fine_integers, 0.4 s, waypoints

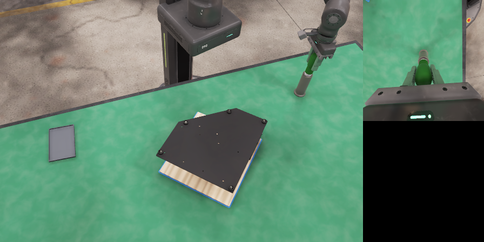R 500 200 171, 0 -1 -100, -92 38 0, 36. Camera 996 -699 1057, -49 31 -81, 53 85 0
50038,19998,17148,17444,-26046,81,3616

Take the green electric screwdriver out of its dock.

50001,20070,17815,17443,-26040,49,2616
